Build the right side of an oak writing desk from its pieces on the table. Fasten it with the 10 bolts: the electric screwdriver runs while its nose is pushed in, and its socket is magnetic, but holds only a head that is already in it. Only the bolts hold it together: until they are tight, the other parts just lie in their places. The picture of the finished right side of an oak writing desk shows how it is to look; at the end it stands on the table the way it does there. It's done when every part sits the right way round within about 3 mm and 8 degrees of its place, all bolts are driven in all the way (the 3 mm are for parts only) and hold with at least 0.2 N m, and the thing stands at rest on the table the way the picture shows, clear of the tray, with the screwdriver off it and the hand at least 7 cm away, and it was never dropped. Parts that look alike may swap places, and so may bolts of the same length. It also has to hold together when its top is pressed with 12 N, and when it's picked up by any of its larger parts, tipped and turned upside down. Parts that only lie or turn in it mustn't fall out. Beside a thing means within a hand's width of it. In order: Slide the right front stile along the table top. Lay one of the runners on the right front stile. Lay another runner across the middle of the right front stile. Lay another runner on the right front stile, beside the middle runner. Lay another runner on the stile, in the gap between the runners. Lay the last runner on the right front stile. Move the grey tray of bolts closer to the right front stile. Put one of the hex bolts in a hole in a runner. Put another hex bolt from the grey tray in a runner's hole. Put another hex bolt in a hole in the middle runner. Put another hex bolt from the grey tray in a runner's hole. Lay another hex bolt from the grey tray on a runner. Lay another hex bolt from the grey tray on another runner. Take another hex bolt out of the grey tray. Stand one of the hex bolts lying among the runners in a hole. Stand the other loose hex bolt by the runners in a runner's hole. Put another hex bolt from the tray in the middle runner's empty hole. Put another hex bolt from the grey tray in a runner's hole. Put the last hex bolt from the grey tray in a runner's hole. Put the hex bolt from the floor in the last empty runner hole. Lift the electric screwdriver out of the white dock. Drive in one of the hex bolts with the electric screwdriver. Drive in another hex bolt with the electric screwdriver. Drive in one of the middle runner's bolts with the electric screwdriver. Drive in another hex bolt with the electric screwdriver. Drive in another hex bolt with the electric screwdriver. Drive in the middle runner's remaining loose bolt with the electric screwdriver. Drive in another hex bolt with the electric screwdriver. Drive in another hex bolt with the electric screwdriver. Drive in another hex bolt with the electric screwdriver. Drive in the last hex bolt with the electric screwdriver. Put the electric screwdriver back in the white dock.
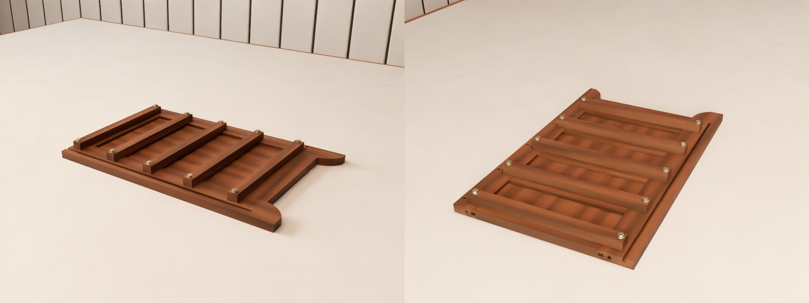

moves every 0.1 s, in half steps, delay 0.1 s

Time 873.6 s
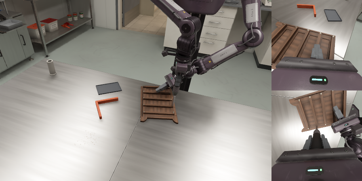C537 R555635453498600501516500599031e509533498 L535672484419556485481500598000e651586490

R500508502
hold
R498506502
R498506502
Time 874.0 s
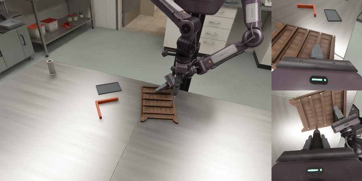C537 R555636453498600501516500599031e509533498 L535672484419556485481500598000e651586490

hold
R500508502
hold
hold
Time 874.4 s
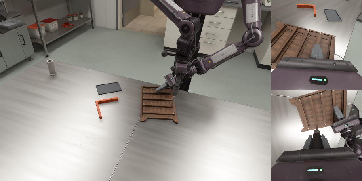C537 R555636453499600501516499599031e509533498 L535672484419556485481500598000e651586490

hold
hold
R500508502
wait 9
R500506504
R498502504
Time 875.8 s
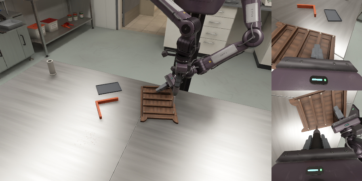C537 R555636453498600501516499599031e509533498 L535672484419556485481500598000e651586490

R500496502
R500490502
R500482502
R498470498
